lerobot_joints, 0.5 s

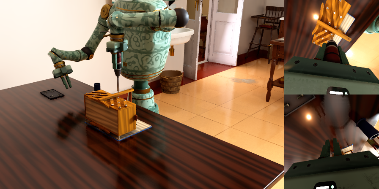R joints 25 21 -16 91 97 -120 -14, 448 -170 92, -5 51 -86, -97 18 16, 12. L joints 117 58 -110 103 -112 104 -65, 463 317 329, 0 0 -100, -97 -26 0, 35. Torso joints 371. Base. Camera 1432 1478 757, -65 -67 -36, -72 70 1
{"right_j1.pos": 25.4, "right_j2.pos": 20.7, "right_j3.pos": -16.1, "right_j4.pos": 91.4, "right_j5.pos": 97.2, "right_j6.pos": -120.4, "right_j7.pos": -13.5, "right_grip.pos": 11, "left_j1.pos": 117.2, "left_j2.pos": 57.9, "left_j3.pos": -109.8, "left_j4.pos": 103.3, "left_j5.pos": -112.1, "left_j6.pos": 104.4, "left_j7.pos": -64.8, "left_grip.pos": 32, "t1.pos": 370.6, "forward.pos": 0.0, "left.pos": 0.0, "turn_left.pos": 0.0}

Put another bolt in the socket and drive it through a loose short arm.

{"right_j1.pos": 25.3, "right_j2.pos": 22.9, "right_j3.pos": -16.9, "right_j4.pos": 92.3, "right_j5.pos": 91.7, "right_j6.pos": -124.4, "right_j7.pos": -43.2, "right_grip.pos": 13, "left_j1.pos": 117.4, "left_j2.pos": 58.0, "left_j3.pos": -109.8, "left_j4.pos": 103.5, "left_j5.pos": -112.1, "left_j6.pos": 104.5, "left_j7.pos": -64.8, "left_grip.pos": 23, "t1.pos": 370.6, "forward.pos": 0.0, "left.pos": 0.0, "turn_left.pos": 0.0}
